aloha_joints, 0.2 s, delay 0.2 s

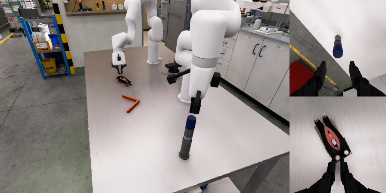R joints 1 8 24 144 69 27 59, 430 -101 62, 7 55 -83, 99 -12 0, 11. L joints -23 -3 -35 109 -2 74 88, 303 728 296, 0 0 -100, -58 -82 0, 54. Camera 621 1123 645, -26 -79 -56, -95 31 0
[-0.393, -0.057, -0.612, 1.898, -0.037, 1.289, 1.534, 0.61, 0.020, 0.141, 0.420, 2.507, 1.197, 0.469, 1.029, 0.12]

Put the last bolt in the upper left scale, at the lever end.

[-0.393, -0.057, -0.612, 1.898, -0.037, 1.289, 1.534, 0.61, 0.018, 0.148, 0.420, 2.508, 1.206, 0.466, 1.016, 0.00]
